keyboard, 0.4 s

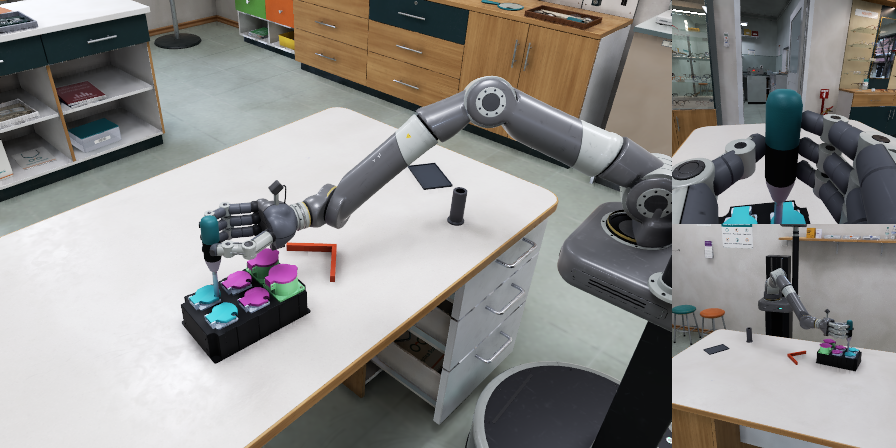R -238 689 927, -86 -2 -50, -50 0 86, 29, tips 0 -29 176, 30 24 178, 0 24 178, -30 24 178. Base. Camera 915, 1 57 82, 100 -1 0

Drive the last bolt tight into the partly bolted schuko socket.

> s1 x15
